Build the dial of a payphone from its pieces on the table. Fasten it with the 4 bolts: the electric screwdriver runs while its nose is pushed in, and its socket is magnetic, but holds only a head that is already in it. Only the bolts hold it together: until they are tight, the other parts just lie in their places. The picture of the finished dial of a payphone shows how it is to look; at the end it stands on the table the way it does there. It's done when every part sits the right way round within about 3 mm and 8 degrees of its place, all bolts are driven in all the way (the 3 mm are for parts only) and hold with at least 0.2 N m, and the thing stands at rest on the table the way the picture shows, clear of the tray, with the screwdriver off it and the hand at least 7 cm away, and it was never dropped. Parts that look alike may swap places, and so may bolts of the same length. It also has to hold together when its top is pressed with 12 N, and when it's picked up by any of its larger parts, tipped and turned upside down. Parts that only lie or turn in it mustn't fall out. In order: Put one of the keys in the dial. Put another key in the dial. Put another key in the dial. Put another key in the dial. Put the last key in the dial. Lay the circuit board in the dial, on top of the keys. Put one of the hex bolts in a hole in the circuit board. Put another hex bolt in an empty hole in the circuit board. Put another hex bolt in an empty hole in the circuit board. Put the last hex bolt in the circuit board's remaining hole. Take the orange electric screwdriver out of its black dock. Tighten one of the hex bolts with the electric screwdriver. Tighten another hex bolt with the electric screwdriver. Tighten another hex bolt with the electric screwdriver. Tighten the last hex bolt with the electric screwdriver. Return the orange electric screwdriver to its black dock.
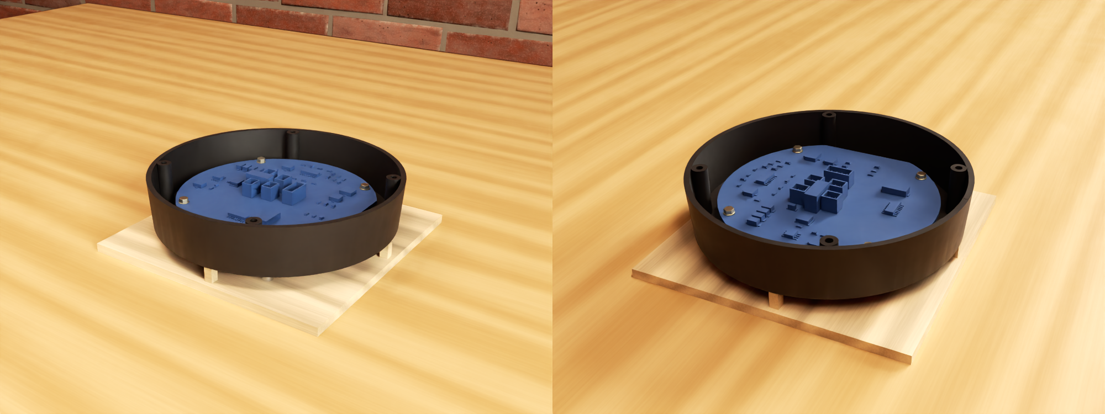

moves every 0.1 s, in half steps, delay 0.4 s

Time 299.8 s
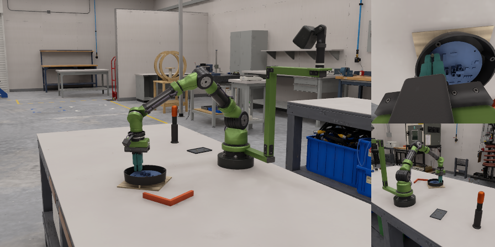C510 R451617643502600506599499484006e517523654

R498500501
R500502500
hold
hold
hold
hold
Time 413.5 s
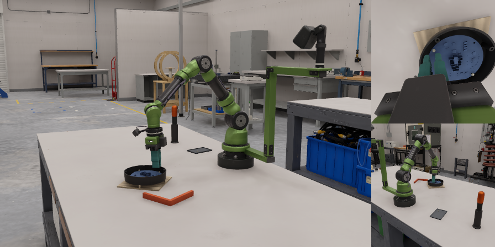C510 R470613642506600499473501404011e517509680

R504504604513532501500
R507506604514532502500
R510506605517534503500
R511506603515536504500e512494506
R516506603516536505500
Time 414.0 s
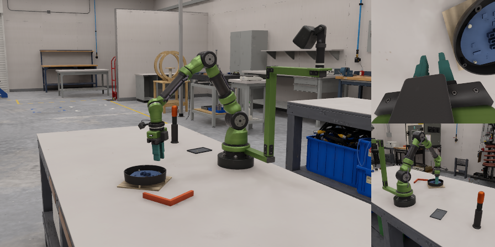C510 R472611665506600506453508412024e523504687

R520506599518536507500
R524506601518538507500
R530508599516538508500
R537508594517536510500
R543506593517536510500
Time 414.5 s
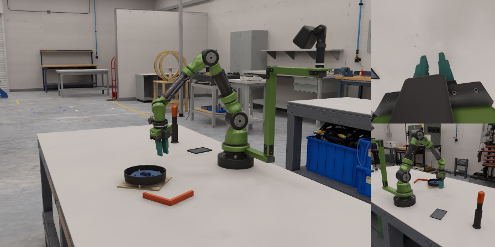C510 R475613693506598517427516434024e527502690

R551506589515534511500
R557506585515534511500
R563506580515532511500
R568508579515530511500
R570508575514530512500
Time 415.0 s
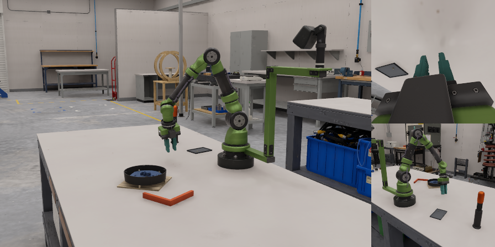C510 R484615720507595530407517467024e530501694

R566508570513526511500
R559510563510520510500
R549510553509516509500
R538508542506514505500
R530506530505510504500
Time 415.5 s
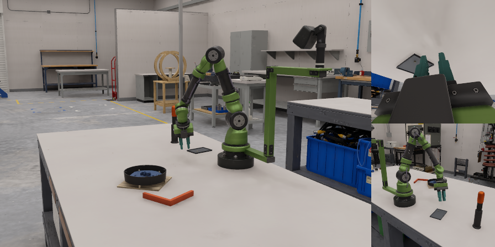C510 R501617743507591541400508498024e534499697

R521508522504506502500
R512510513
R505510506503502500500
R501508502
R500504500500500500500
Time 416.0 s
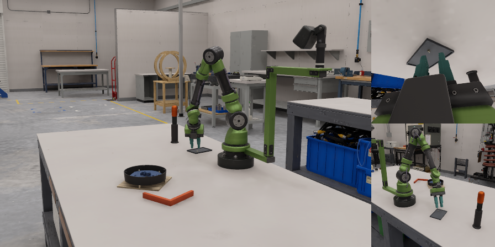C510 R514619756507589546401501513024e531500698

R500502500
hold
hold
hold
hold
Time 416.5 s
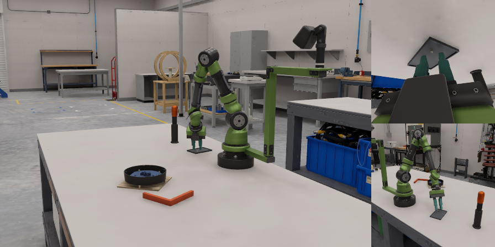C510 R515621758507588547401500515024e526502697

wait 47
R500500500500500500488
hold
hold
hold
hold
hold
hold
R500506500
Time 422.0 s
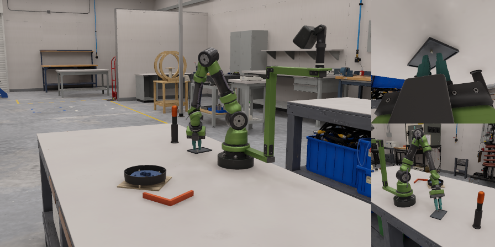C510 R515622758507588547401500515012e526502697

R502510499500502500500
R502510499
R501508502
R498506501
R500506500
hold
R500500500
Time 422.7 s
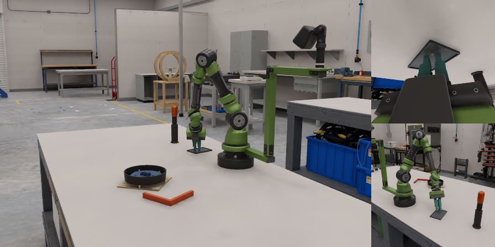C510 R516623758508588547401500516012e523504696

R500500500500500500488
hold
R500500500
hold
hold
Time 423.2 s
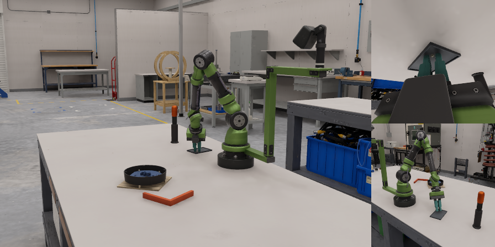C510 R516624758508588547401500516012e521505696

hold
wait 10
R498492497
R495482494
R484478482500504500500
R468482466500508500500
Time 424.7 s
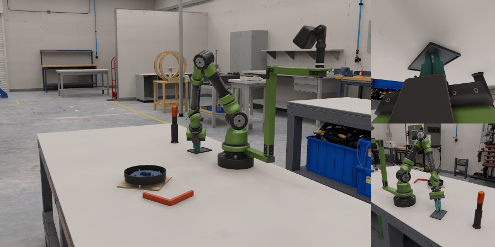C510 R515624758508588547401500516006e521505696

R451488449500510500500
R438492436500512500500
R431494429499516498500
R428498426499518498500
R427500424498518501500
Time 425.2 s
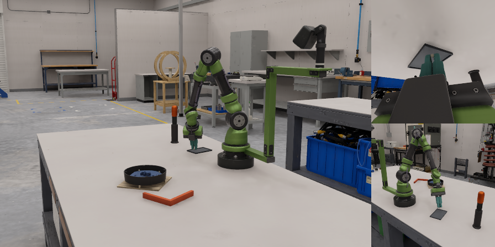C510 R510620752509588547402500520006e528501697

R427502424498518501500
R434506430500516500500
R442510438500512500500
R452512451500510500500
R462512461
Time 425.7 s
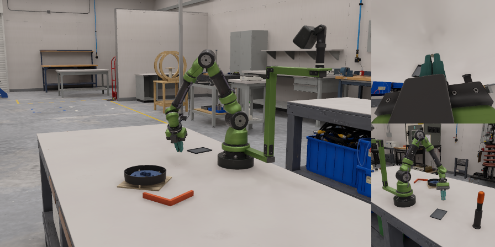C510 R491619732517588544406500535006e524503691

R474514474498504501500
R485516486
R492516493501502502500
R499514498
R500508500
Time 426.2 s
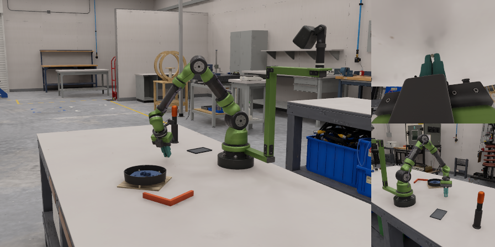C510 R478621718521588543410501543006e514510684

hold
hold
hold
hold
hold
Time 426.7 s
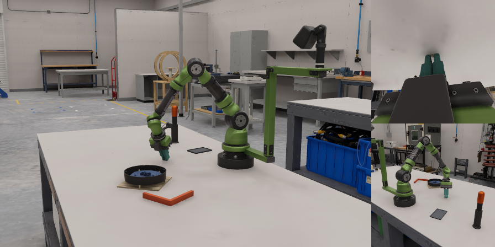C510 R476625716521588542411500545006e511513683

hold
R500500500500500500514
R500500500500500500506
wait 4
R500498500500500500512
R500492500502500499500
R500488500506500495500
R500486500517500490500
R499486498529500486500
R498484497540500480500
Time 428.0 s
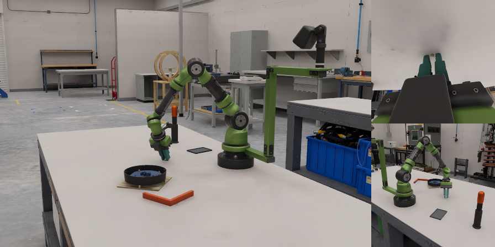C510 R476625716521588542411500545012e511513683

R498484497546500479500
R498486497542500479500
R499490498534500482500
R499496498529500486500
R498500497523498488500
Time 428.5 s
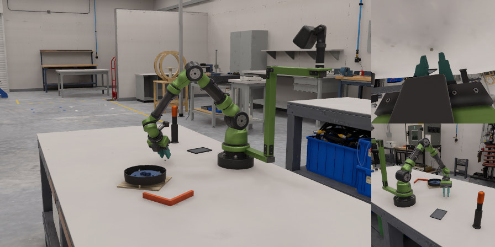C510 R476621716530574560411501545024e508518674

R499502498516500491500
R500506497512500493500
R502510499
R500510500
R500506500500500500500
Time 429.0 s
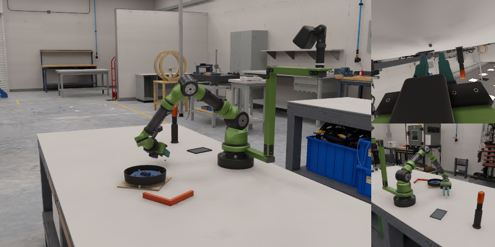C510 R476619715540547579411500545024e502532662

hold
R500500500
hold
hold
hold
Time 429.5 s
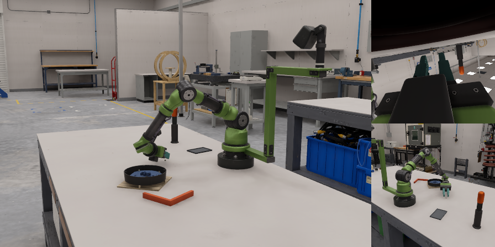C510 R476621715541541582411500545024e501537660

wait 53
R500500500500500500488
R500504500
R501510502501498502500
R501512502
R500510500
R497508500
R500506500
hold
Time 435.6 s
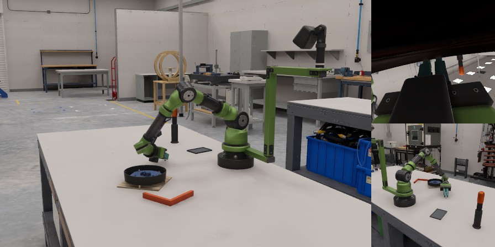C510 R476622715540541582410500544012e500537660

R500502500
R500500500500500500488
R500500500
hold
hold
hold
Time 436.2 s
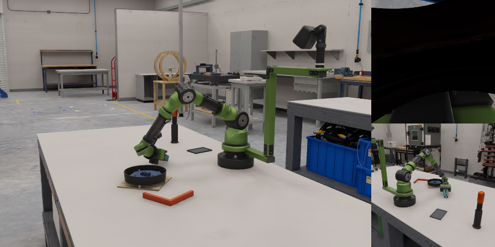C510 R476624715540541582410500544012e500539659

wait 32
R500496500
R499482498497500500500
R500466493494500502500
R499458478490500503500
R498456460485498503500
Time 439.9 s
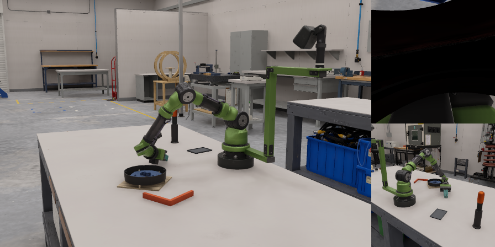C510 R476623715540541582410500544006e500539659

R494462435478498504500
R493470416472496506500
R492478404466496508500
R492488397463496510500
R490494395461494511500
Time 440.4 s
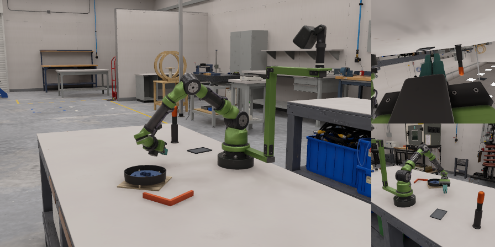C510 R475614708538550578410502543006e505529661

R490496395457492512500
R492494394455492513500e531470512
R491494393456492515500
R491494393459492515500
R491496393459490515500
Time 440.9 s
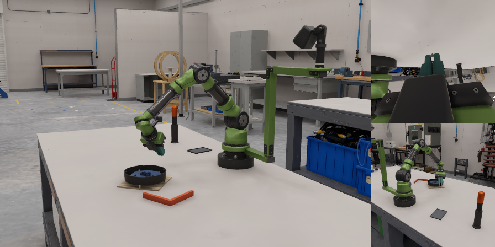C510 R473609681529576558407507536006e514518664

R491496393459490515500
R491498393462492516500
R490498395465492513500
R491500400469492512500
R490506415478494511500
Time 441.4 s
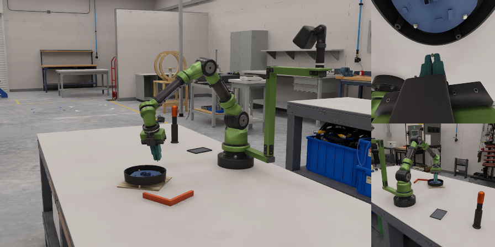C510 R470608652513596525403507525006e521512667

R493512433483496507500
R495518456489498505500
R498524477492498503500
R499526491
R499524498
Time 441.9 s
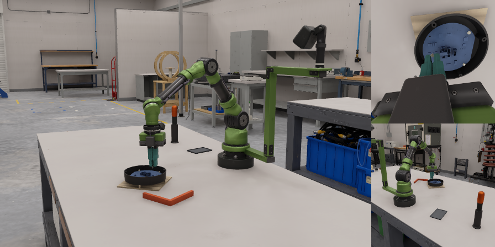C510 R468608626501600499401501517006e522511666

R500520500
R498514501
hold
hold
hold
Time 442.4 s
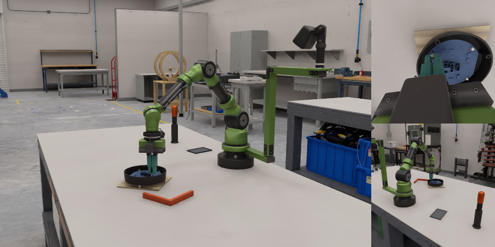C510 R468614621499600494401500516006e520514664

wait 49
R501504502
R501508502
R501508502
R500506500
hold
R499502498
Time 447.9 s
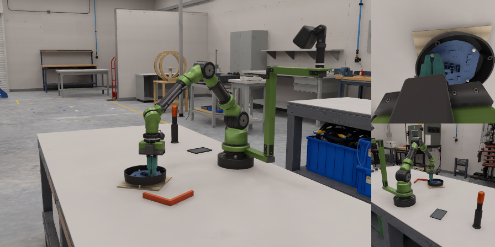C510 R467616621499600494401500516006e519515664

R502502499
hold
R500500500
R498500501
hold
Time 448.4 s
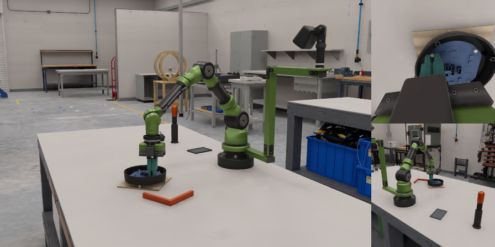C510 R467617621499600494401500516006e518515663

hold
hold
hold
hold
hold
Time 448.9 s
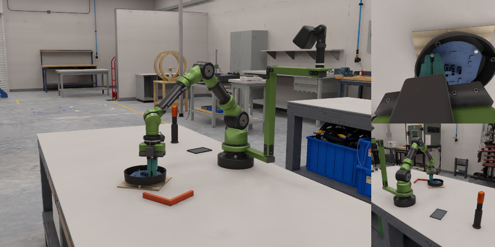C510 R468617621499600494401500516006e518515663

hold
hold
hold
hold
hold
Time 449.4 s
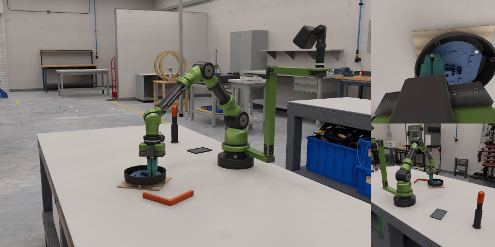C510 R467617621499600494401500516006e518515663

hold
hold
hold
hold
hold
R500502500
hold
R500500500
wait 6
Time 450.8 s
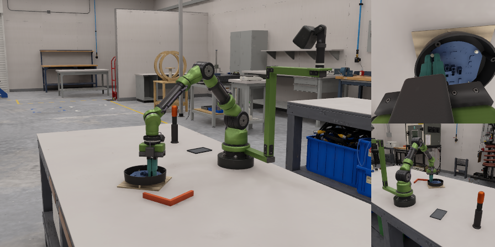C510 R467618621499600494401500516006e518515663

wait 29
R500502500
hold
R500502500
hold
hold
hold
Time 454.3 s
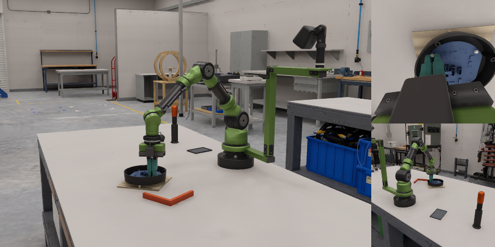C510 R467618621499600494401500516006e518515663

hold
hold
hold
hold
hold
